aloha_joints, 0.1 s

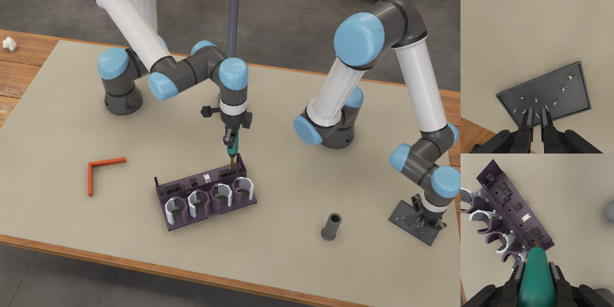R joints 48 10 97 107 90 -38, 332 76 986, -1 0 -100, -100 9 1, 36. L joints -52 10 130 142 101 77, 399 711 809, -13 15 -98, -78 -63 0, 10. Camera 1122 219 2011, -58 -11 -81, -19 98 0
[-0.901, 0.181, 2.262, 2.481, 1.767, 1.346, 0.12, 0.831, 0.179, 1.690, 1.867, 1.571, -0.655, 0.42]

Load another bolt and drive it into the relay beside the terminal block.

[-0.897, 0.196, 2.271, 2.509, 1.774, 1.350, 0.12, 0.831, 0.179, 1.687, 1.864, 1.571, -0.654, 0.31]
